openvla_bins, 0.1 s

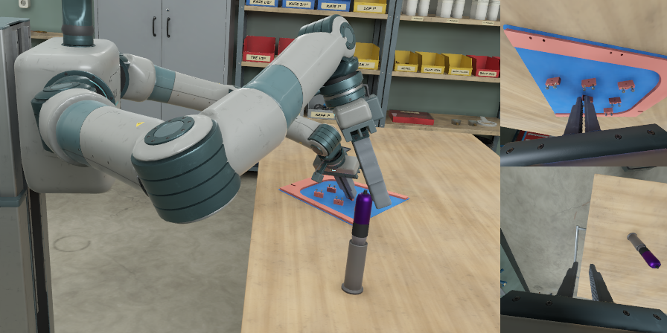R 209 47 880, 36 90 22, 6 -26 96, 27. L 306 81 1664, 40 59 70, -82 -11 56, 6. Base. Camera 632, 6 -94 -33

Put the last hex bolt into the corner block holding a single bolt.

128 128 128 128 128 128 54 128 128 128 128 128 128 0 128 128 128
